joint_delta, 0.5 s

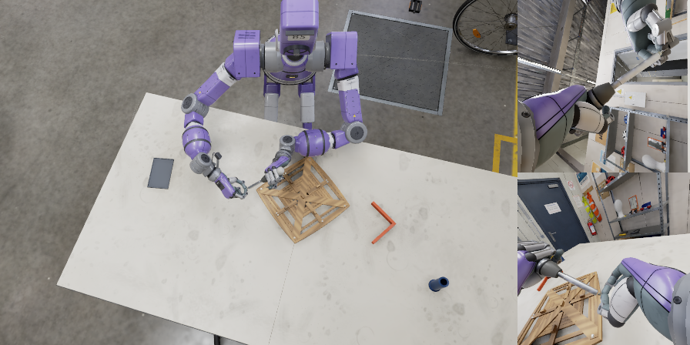R joints 60 50 -23 89 102 -55 12, 560 -195 118, -14 80 -58, 98 17 0, 0, tips 18 41 106, 19 53 107, 7 45 63, -10 43 56. L joints 82 16 -80 102 -56 -66 44, 601 -70 216, 97 21 -11, -22 69 -69, 0, tips 35 -64 102, 20 -39 67, 5 -38 66, -9 -35 60. Torso joints 357. Base. Camera 1170 -88 1689, -40 -4 -92, -1 100 -3

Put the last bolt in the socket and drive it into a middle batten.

R503498498502496501507500t500503498i500498499m500500501r500500501 L500500501501503500499500t499500500i501492490m499492493r499492494 B500500500
